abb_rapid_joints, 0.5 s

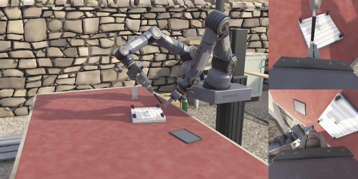R joints -17 68 9 50 11 88 -4, 504 93 220, -50 43 -75, 31 -72 -62, 36. L joints 28 38 10 135 -33 -23 147, 406 169 99, 50 -42 -75, -64 -77 0, 2. Torso joints 545. Base. Camera 980 1454 531, -28 -93 -24, -96 29 -2
T_ROB_R: MoveAbsJ [-16.7,68.3,8.8,49.6,10.6,87.8,-4.3], vmax, fine, tool0;
T_ROB_R: g_MoveTo 35.8;
T_ROB_L: MoveAbsJ [28.3,38.4,10.1,135.2,-33.1,-22.6,146.8], vmax, fine, tool0;
T_ROB_L: g_MoveTo 1.7;
Set_torso [545.4];
Set_base [0.0,0.0,0.0];

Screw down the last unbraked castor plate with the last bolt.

T_ROB_R: MoveAbsJ [-16.6,67.2,8.9,52.8,10.7,85.7,-4.6], vmax, fine, tool0;
T_ROB_R: g_MoveTo 0.0;
T_ROB_L: MoveAbsJ [28.6,38.1,10.3,135.3,-33.3,-22.3,146.9], vmax, fine, tool0;
T_ROB_L: g_MoveTo 0.1;
Set_base [0.0,-0.1,0.0];
